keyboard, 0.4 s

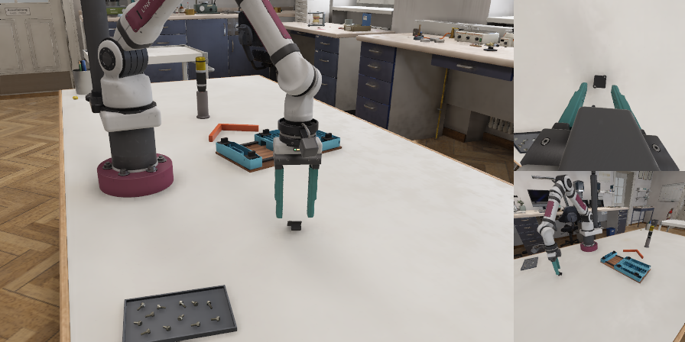R 70 383 746, 0 100 0, 100 0 4, 46. Camera 1186, 0 38 93, 100 0 0

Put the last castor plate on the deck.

> f22 w3
